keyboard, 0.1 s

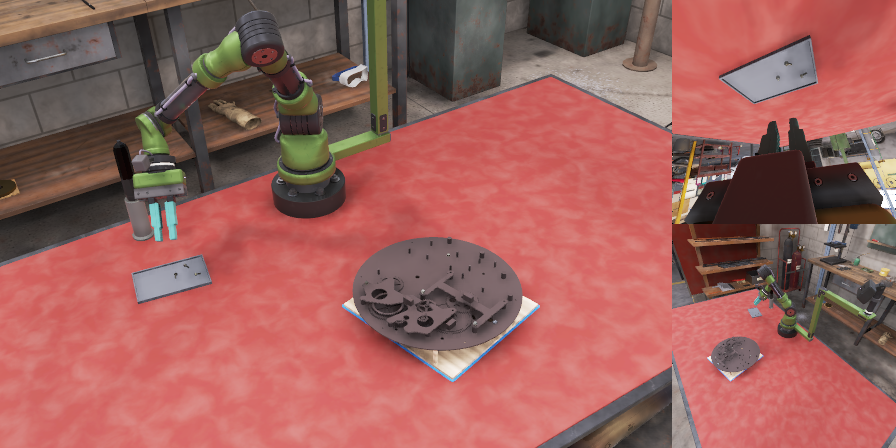R -382 813 1102, 8 77 -64, 99 0 13, 17. Camera 917, -4 59 81, 100 6 0

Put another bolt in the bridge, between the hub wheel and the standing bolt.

> f15 k5 e1
